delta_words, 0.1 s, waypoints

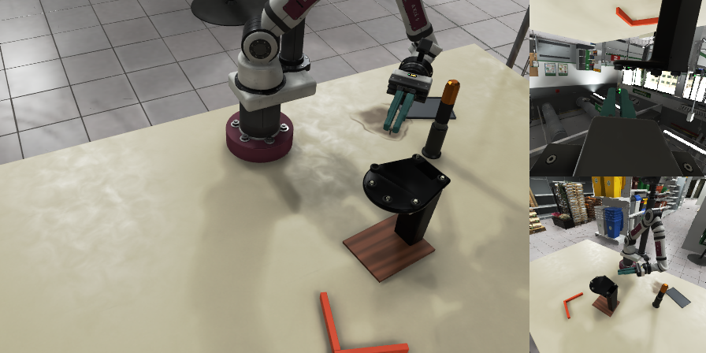R 262 631 807, -42 17 -89, 90 0 -43, 6. Camera 871, 2 69 72, 100 -2 0

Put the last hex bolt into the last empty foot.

R left 11 near 20 tipaway 0 close 1
